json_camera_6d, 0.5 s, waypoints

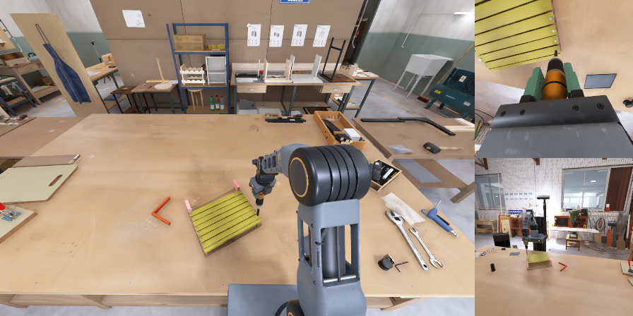R 98 152 766, -7 66 75, 89 -29 34, 34. Base. Camera 1620, 0 -76 -65
{"arm": {"position": [0.098, 0.152, 0.766], "rotation": [-0.441, -0.696, 0.567, 0.895, -0.289, 0.341], "gripper": 0.034}, "base": [0.000, 0.000, 0.000]}

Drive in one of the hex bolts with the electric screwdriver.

{"arm": {"position": [0.104, 0.152, 0.770], "rotation": [-0.425, -0.701, 0.573, 0.902, -0.279, 0.329], "gripper": 0.024}, "base": [0.000, 0.000, 0.000]}
